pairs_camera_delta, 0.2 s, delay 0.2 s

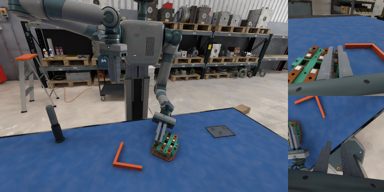R -140 -77 630, -3 90 44, -82 -28 51, 24. L 71 223 653, -31 58 -76, -93 -34 12, 10. Base. Camera 551, 4 -90 -44

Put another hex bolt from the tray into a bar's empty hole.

R: position x=+0 y=+0 z=+0 | L: position x=+1 y=+1 z=+1 rotation rx=+0.6 ry=+0.4 rz=-0.6 grip=+10 | base forward=+0 left=+0 turn_left=+0.0
